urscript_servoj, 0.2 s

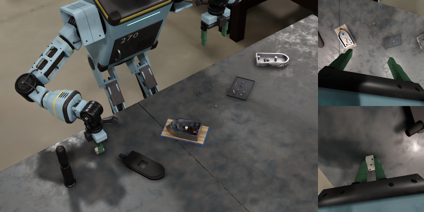R joints 42 66 -25 113 65 -91 -57, 408 -416 781, 0 0 -100, 100 -3 0, 19. L joints 133 31 -75 97 108 -110 71, 471 139 1129, -1 -2 -100, 0 100 -2, 96. Torso joints 400. Base. Camera 1573 -868 2164, -61 40 -69, 58 81 -4
servoj([0.7331, 1.1494, -0.4386, 1.9636, 1.1382, -1.5835, -1.0025]) # right
rq_move(211) # right
servoj([2.3241, 0.5470, -1.3135, 1.6913, 1.8845, -1.9223, 1.2382]) # left
rq_move(33) # left
set_torso([0.400])
set_base([0.000, 0.000, 0.0000])

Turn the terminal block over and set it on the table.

servoj([0.7523, 1.1648, -0.4219, 1.9867, 1.1634, -1.6096, -0.9909]) # right
rq_move(224) # right
servoj([2.3396, 0.5842, -1.3348, 1.6902, 1.9539, -1.8402, 1.2587]) # left
rq_move(109) # left
set_torso([0.396])
